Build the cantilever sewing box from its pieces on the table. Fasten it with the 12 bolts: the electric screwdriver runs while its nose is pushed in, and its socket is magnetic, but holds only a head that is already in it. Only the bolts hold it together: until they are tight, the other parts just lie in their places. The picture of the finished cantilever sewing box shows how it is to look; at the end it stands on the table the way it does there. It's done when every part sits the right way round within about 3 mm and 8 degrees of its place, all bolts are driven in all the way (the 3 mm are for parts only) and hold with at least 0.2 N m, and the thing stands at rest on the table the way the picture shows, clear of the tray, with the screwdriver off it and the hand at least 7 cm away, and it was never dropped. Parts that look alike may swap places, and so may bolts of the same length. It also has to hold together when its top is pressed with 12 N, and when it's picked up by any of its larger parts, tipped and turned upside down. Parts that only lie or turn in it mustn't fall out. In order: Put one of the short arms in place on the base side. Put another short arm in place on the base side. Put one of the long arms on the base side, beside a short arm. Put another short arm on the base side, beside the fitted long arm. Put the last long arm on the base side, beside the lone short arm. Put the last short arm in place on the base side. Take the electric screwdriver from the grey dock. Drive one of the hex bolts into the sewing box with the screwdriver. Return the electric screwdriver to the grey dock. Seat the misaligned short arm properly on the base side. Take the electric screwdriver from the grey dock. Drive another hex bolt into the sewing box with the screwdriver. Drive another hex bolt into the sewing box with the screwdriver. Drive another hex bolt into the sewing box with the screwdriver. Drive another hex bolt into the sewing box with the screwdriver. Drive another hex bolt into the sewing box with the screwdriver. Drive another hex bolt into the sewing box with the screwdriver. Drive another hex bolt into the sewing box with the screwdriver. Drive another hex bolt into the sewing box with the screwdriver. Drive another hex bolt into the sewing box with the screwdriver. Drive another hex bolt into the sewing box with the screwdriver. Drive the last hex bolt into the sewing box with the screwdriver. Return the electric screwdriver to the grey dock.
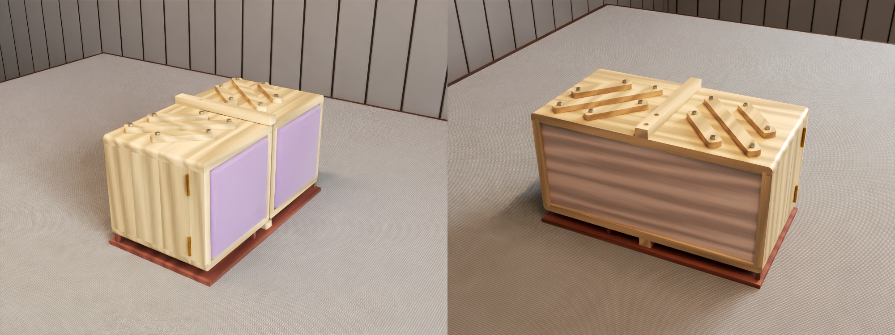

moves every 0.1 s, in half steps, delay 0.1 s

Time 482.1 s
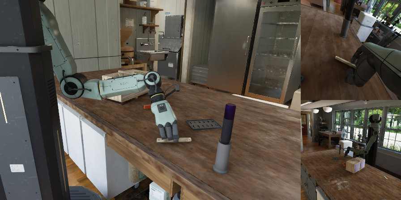C519 R527604432525597502510499401014t522533628i524580631m508552589r487549580e421558462

R443462486
R423466480
R418478480
R439488485
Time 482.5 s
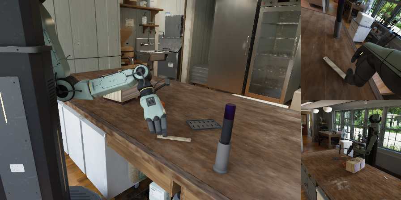C519 R514597430526597502510499401014t522533628i524580631m508552589r487549580e411561461

R463494491
R484500495
hold
R500500500
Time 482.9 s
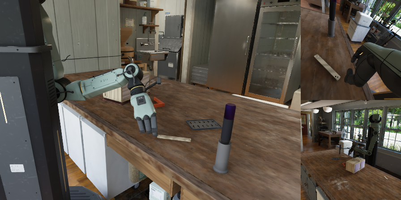C519 R507596428526597502510499401014t522533628i524580631m508552589r487549580e402563461

hold
hold
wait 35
R503490495500500504500
R510478487497500512500
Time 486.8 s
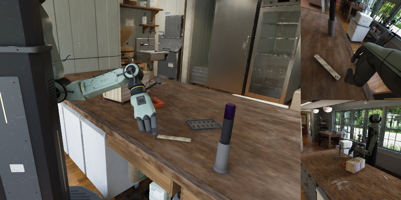C519 R507595428525597502510499401014t522533628i524580631m508552589r487549580e403563461

R517474480493500522500
R521478473489500529500
R522486472489502533500
R522494472489502533500
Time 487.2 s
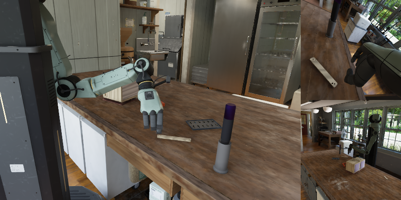C519 R510591423507600496511495401014t522533628i524580631m508552589r487549580e414560460

R522498472489502533500
R522500472489502533500
R524500470488504530500
R524500470488504530500
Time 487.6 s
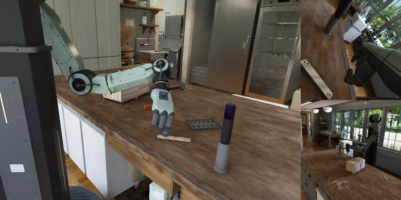C519 R514590416482598488511490401014t522533628i524580631m508552589r487549580e431553459

R521506473489504529500
R519516477491502525500
R515522479492502524500
R513526482494502517500
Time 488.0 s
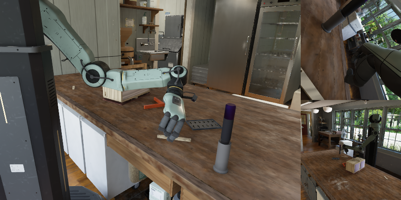C519 R517592410460590482511485402014t522533628i524580631m508552589r487549580e446543457

R511530486494502513500
R506524490496502510500
R502510497
hold
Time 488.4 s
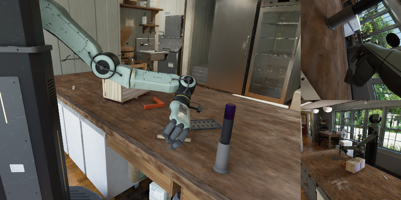C519 R519597407451585479510482402014t522533628i524580631m508552589r487549580e457534456

R499500502
hold
hold
hold
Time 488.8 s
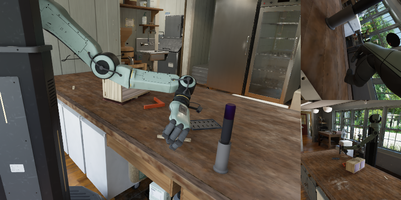C519 R519598407452585479511482402014t522533628i524580631m508552589r487549580e457534456

hold
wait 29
R500498500
R497490508503502492500
R493482519505504484500
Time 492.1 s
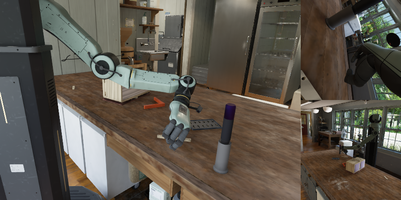C519 R519597407452586480510482402014t522533628i524580631m508552589r487549580e456534456

R490480531507506478500
R487482539508508472500
R487488544508508468500
R487496544508510468500
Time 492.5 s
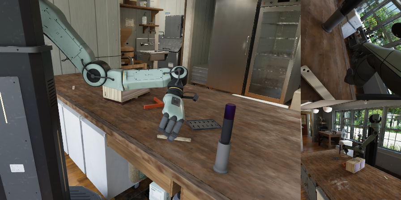C519 R518594415469594487502487401014t522533628i524580631m508552589r487549580e447543458

R487498544506510468500
R487498544505510470500
R489500545505510470500
R489502545506512468500
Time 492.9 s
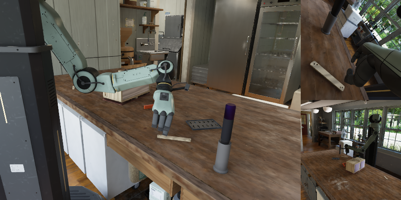C519 R516593425493599492492492401014t522533628i524580631m508552589r487549580e435551461

R487510544506512468500
R488520542503512469500
R490544539501510472500
R493564531502508478500
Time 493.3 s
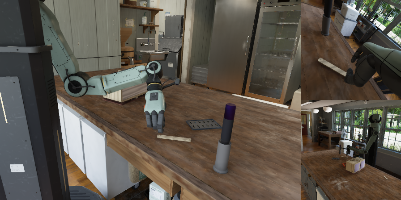C519 R515596435518598494482497402014t522533628i524580631m508552589r487549580e423557464

R494554517500504488500
R497530505
R498514499
R499508497
